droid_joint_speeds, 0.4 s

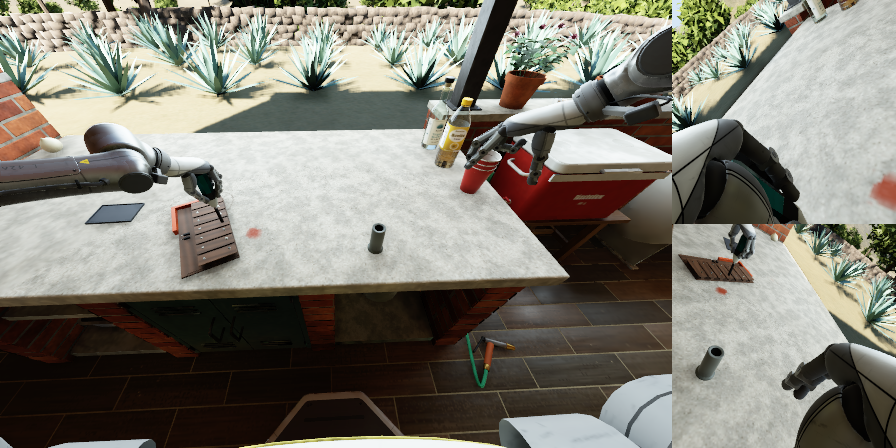R joints 121 101 -112 118 123 -51 -20, 538 -379 281, 0 0 -100, 64 77 0, 104, tips 9 -10 133, 26 112 135, 7 112 136, -11 43 71. L joints 75 84 -84 114 76 -35 23, 663 338 139, 7 0 -100, -84 53 -6, 21, tips 16 -33 133, 25 -65 135, 6 -75 136, -12 -65 130. Torso joints 611. Base. Camera 134 -4 551, 69 -3 -72, -4 -100 0

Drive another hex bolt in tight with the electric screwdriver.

[0.00, 0.00, 0.00, 0.00, 0.00, 0.00, 0.00, 0.00, 0.000, 0.000, 0.000, 0.000, 0.000, 0.000, 0.000, 0.000, 0.000, 0.000, 0.000, 0.000, 0.00, 0.00, 0.00, 0.00, 0.00, 0.00, 0.00, 0.94, 0.000, 0.000, 0.000, 0.000, 0.003, 0.000, 0.000, 0.000, 0.000, 0.000, 0.000, 0.000, 0.000, 0.000, 0.000, 0.000]
